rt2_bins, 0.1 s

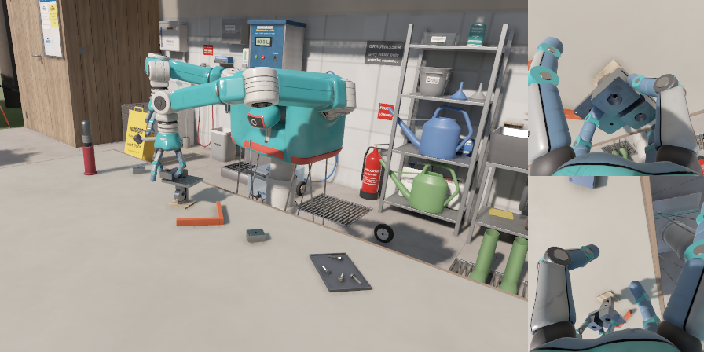R 395 -247 180, 0 1 -100, -58 81 1, 54, tips 0 -33 123, 96 0 109, 0 34 123, -96 0 108. L 501 -6 108, 1 0 -100, 42 -91 0, 39, tips 0 25 123, 75 0 121, 0 -27 123, -81 0 120. Base. Camera 1041 986 470, -66 -69 -31, -73 68 6

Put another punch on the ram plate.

0 128 128 128 128 128 128 146 128 128 128 128 128 128 128 128 128 128 128 128 127 128 127 128 128 128 206 128 128 128 128 128 128 128 128 128 128 128 128 128 128 128
